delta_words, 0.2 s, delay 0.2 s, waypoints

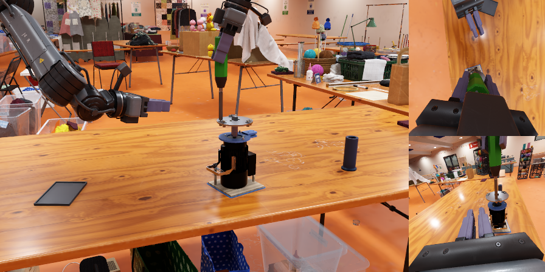R -111 223 1026, 77 17 62, 63 0 -78, 12. L 36 100 1052, -35 94 -3, -8 0 100, 37. Base. Camera 1236, 0 29 96, 100 1 0

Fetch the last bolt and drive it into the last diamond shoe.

R right 0 L up 1 ccw 1 close 37 B500500499
